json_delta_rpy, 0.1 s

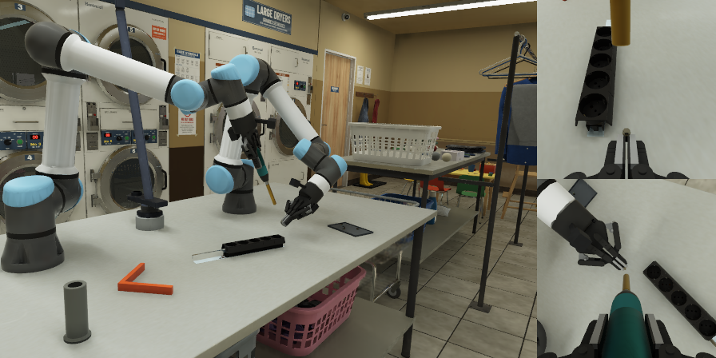R 411 107 1046, 14 41 -90, 46 -83 -30, 32. L 449 231 834, -24 -73 -64, -95 32 -1, 2. Camera 1199 -854 1196, -60 78 -17, 79 62 4

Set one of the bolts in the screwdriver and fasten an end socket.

{"right": {"position": {"x": 1.0, "y": 4.6, "z": -7.7}, "grip": 0.26}, "left": {"grip": 0.00}}
